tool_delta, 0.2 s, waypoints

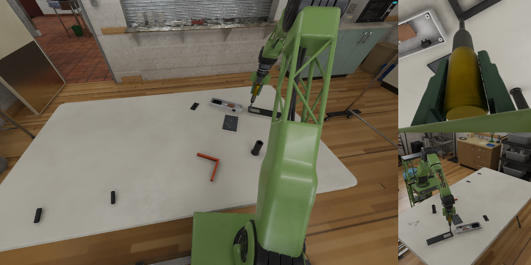R 375 578 870, -7 99 -11, 88 1 -48, 35. Base. Head 2 48. Camera 747, 0 74 67, 100 0 0

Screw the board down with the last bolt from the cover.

R499501499498500482465
